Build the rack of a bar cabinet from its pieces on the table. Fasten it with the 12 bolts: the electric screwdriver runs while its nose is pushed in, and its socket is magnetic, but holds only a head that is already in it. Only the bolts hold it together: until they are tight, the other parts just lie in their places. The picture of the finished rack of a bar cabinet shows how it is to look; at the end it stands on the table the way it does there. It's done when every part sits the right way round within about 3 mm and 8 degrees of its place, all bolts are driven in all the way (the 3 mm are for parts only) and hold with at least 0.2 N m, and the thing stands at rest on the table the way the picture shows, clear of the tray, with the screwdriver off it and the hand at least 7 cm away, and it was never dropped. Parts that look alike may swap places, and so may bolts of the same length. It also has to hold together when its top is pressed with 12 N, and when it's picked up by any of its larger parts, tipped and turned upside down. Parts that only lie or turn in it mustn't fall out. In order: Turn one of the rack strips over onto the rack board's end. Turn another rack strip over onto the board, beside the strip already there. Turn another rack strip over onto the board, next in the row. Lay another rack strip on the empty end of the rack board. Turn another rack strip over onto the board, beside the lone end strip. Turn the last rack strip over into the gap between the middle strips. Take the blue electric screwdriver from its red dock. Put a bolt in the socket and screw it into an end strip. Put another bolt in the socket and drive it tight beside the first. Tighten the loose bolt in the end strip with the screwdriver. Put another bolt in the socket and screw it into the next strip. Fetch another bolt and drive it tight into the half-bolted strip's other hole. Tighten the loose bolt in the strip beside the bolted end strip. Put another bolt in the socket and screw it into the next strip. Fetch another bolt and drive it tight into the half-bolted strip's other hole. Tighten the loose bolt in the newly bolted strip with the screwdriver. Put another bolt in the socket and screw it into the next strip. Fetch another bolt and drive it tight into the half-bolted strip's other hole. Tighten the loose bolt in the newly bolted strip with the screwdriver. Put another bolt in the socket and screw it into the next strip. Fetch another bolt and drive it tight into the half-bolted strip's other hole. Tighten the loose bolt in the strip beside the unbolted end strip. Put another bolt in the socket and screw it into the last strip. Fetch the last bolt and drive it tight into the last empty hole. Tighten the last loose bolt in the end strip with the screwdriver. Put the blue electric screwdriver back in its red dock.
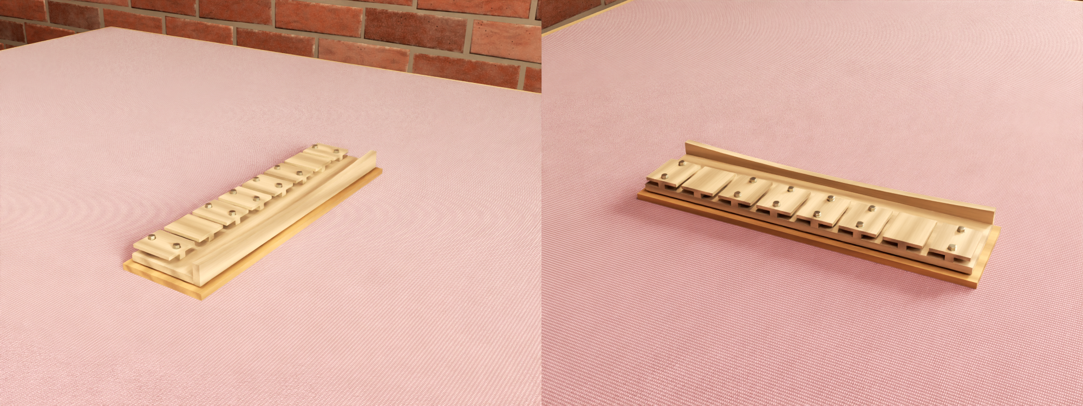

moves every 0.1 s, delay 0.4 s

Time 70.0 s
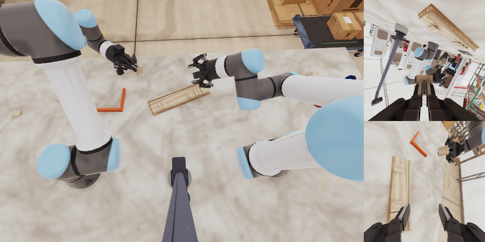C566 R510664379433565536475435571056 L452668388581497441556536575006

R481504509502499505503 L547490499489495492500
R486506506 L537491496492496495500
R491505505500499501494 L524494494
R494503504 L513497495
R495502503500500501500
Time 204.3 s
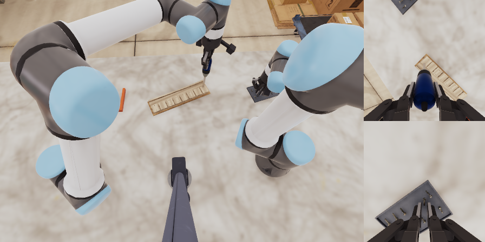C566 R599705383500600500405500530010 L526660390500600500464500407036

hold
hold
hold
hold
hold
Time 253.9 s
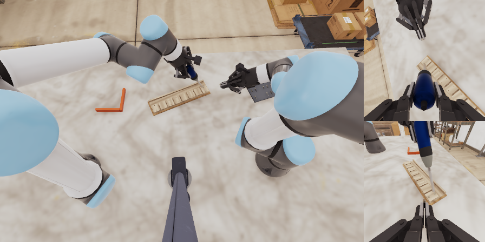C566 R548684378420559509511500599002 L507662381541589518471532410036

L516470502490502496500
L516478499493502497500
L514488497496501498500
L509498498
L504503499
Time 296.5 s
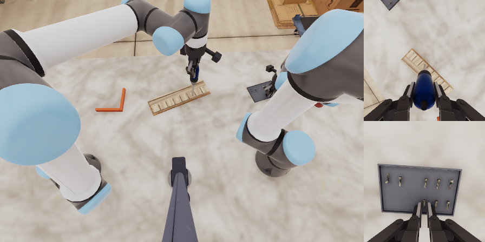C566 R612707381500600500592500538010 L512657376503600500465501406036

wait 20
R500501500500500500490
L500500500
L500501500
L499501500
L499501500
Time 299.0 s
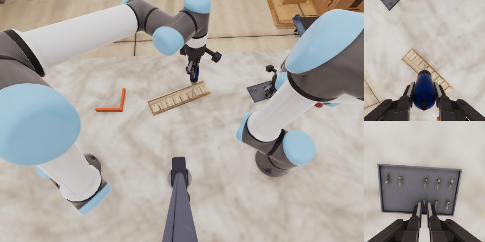C566 R612707381500600500592500538010 L512657376503600500465501406036

L500501500
L500501500
L500501500
L500501500
hold
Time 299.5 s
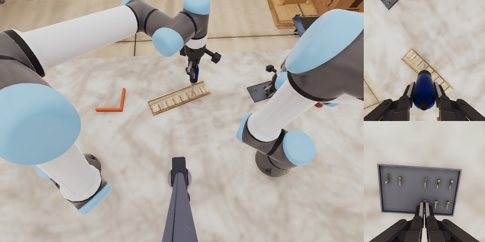C566 R612707381500600500592500538002 L512658376503600500465501406036

hold
hold
hold
hold
hold
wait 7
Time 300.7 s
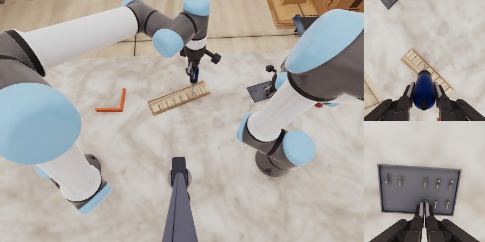C566 R612707381500600501592500538002 L512659376503600500465501406036

hold
hold
hold
hold
hold
hold
hold
hold
hold
hold
hold
hold
L500500500
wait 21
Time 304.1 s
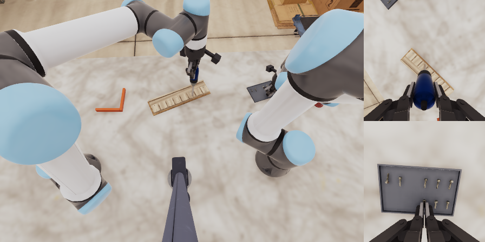C566 R612707381500600501592500538002 L512659376503600500465501406036

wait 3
R500499500 L500501500
R500495500 L500503500
R499489500 L500504500
R497484501501498501500 L500505500
R491481500503495504500
R483481499504493507500
R474483498506490509500
R467486497507488510500 L500504500
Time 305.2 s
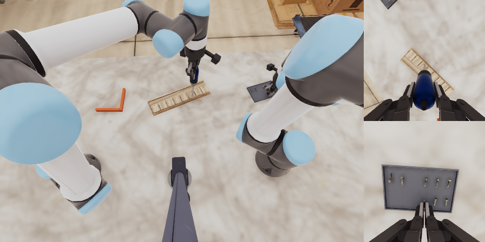C566 R612704381500600501592500539002 L512659376503600500465501406036

R465489497508487511500
R463492497509486512500
R464494497509485513500
R464495497509484513500
R464494497509484514500
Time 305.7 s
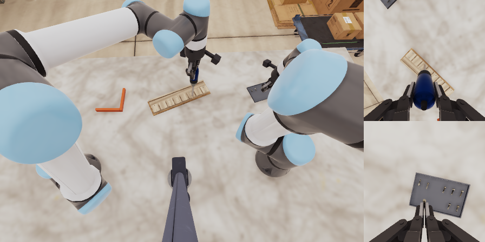C566 R599695380485598510583507555002 L512660376503600500465501406036

R464495497509485513500
R465494497509485513500
R465493496509484513500
R465493496509485513500 L500504500
R464494497509485514500
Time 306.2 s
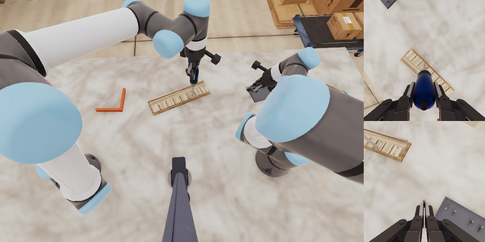C566 R579691378459590518562513578002 L512660376503600500465501406036

R463495497509485514500
R463495497508486512500
R465495497508487511500
R468495497507489510500
R473496497505492508500
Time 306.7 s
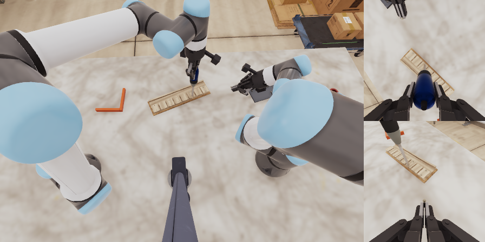C566 R560688376435574517534509594002 L512660376503600500465501406036

R478497498504494506500
R485498499502496504500
R491499499501498502500 L500504500
R496499499
hold
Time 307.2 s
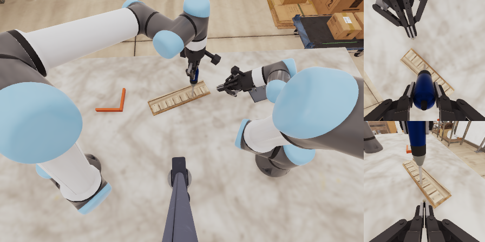C566 R544685375422562510515502599002 L512660376503600500465501406036

hold
hold
hold
hold
hold
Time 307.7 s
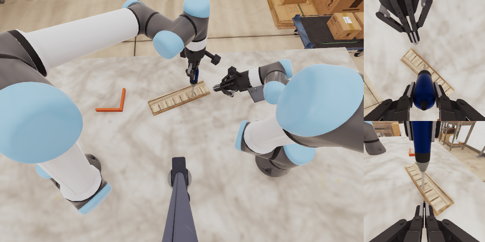C566 R539684374419558509511500599002 L512660376503600499465501406036

L500504500
hold
L499503500
hold
hold
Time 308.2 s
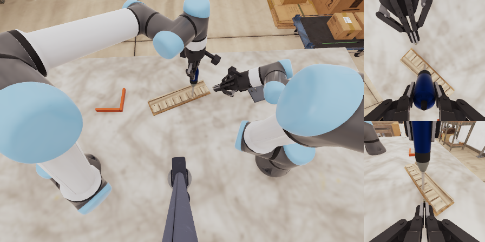C566 R539684374419558509511500599002 L512661376503600500465501406036

L500504500
hold
hold
hold
L500504500
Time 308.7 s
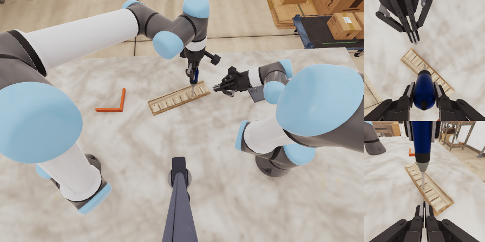C566 R539685374419559509511500599002 L512661376503600499465501406036

hold
hold
L500504500
hold
hold
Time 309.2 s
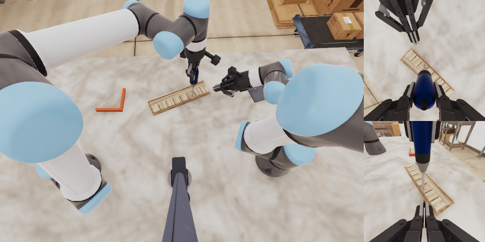C566 R539685374419559509511500599002 L512661376503600499465500406036

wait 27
L499503500
L496501498501500498500
L492499497502500496500
L488500495503500493500
L484501494504500491500
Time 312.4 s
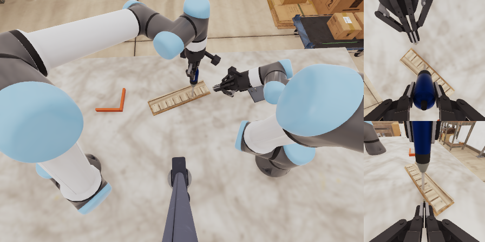C566 R539685374419559509511500599002 L512661376503600499465500406036

L483502492505500491500
L483503493505500491500
L483503493505500491500
L484504493504500491500
L485505493505500492500
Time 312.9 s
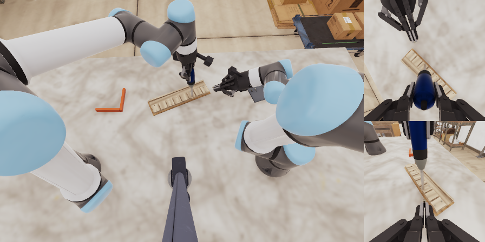C566 R539685374419558509511500599002 L507661374515599504466509407036

L485506493504500492500
L486506494503500492500
L489504495503499494500
L493499497
L498492501499500502500
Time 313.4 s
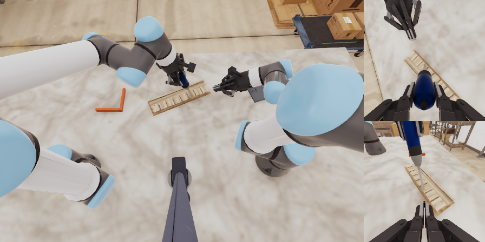C566 R539685374419558509511500599002 L498663370534593514469525408036

L506484506497501507500
L514479512495500513500
L524480520492500519500
L531485525490500521500
L531494525491500519500
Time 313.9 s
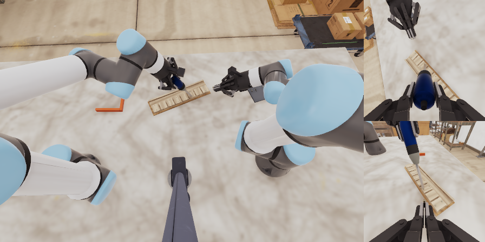C566 R539685374419558509511500599002 L493664368542589518472531409036

L525500521494500514500
L514505513497500508500
L504506505
L500503501
R499500500
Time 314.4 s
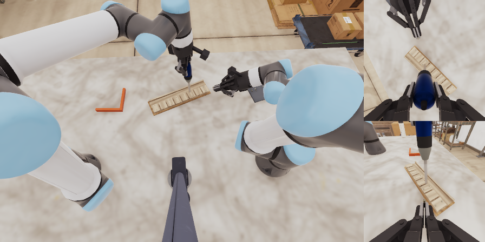C566 R539684374420559509511500599002 L506655379510599503465506406036

L500498500
R500500500
hold
hold
hold
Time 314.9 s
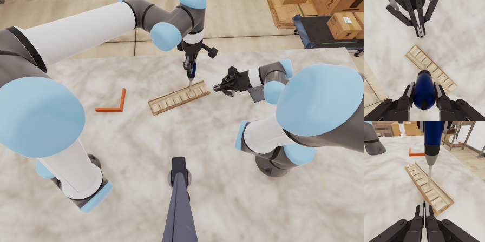C566 R539685374419558509511500599002 L509658382503600500465501406036

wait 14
L500500500
L500502501
L500503501
hold
L499501500
L499503500
L499505500
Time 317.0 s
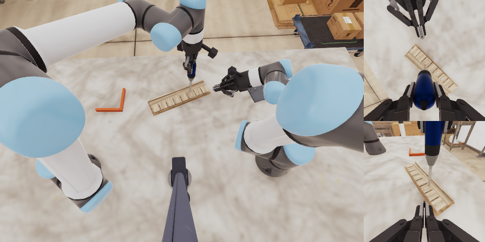C566 R539685374419559509511500599002 L509658382503600500465501406036

L500507501
L500506501
hold
hold
L499504500
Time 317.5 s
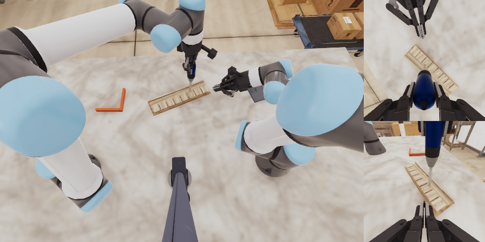C566 R539685374419559509511500599002 L509660382503600500465501406036

hold
hold
hold
L500504499
hold
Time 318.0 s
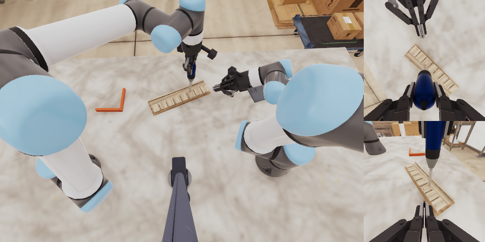C566 R539685374419559509511500599002 L509660383503600500465501406036

hold
hold
hold
L500504500
hold
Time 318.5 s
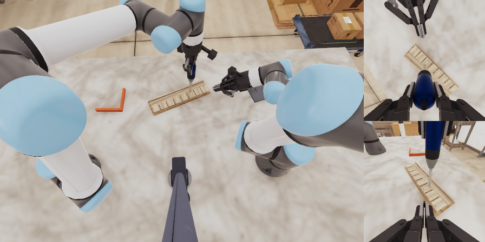C566 R539685374419559509511500599002 L509660383503600500465501406036

hold
hold
hold
L499504500
hold
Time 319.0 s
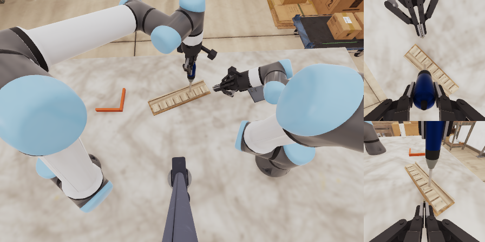C566 R539685374419559509511500599002 L509661383503600500465501406036

hold
hold
L500504499
hold
L499504500
